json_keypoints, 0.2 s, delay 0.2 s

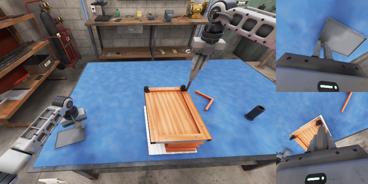R 563 -275 1090, 0 0 -100, -21 -98 0, 29. L 423 325 787, 0 0 -100, -47 88 0, 12. Base. Head 0 45. Camera 120 1 1366, 71 0 -71, 0 -100 0
{"right": {"points": [562.1, -275.8, 1210.1, 567.9, -251.6, 1090.2, 557.5, -299.3, 1090.0]}, "left": {"points": [422.2, 325.0, 907.4, 415.1, 339.1, 787.4, 430.1, 310.8, 787.4]}, "base": [0.0, 0.0, 0.000], "head": [-0.001, 0.785]}

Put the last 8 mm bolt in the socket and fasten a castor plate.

{"right": {"points": [563.2, -276.9, 1201.1, 565.0, -266.7, 1081.1, 560.7, -286.2, 1081.1]}, "left": {"points": [420.1, 332.4, 939.0, 412.8, 346.5, 819.0, 427.9, 318.3, 819.0]}, "head": [-0.003, 0.785]}
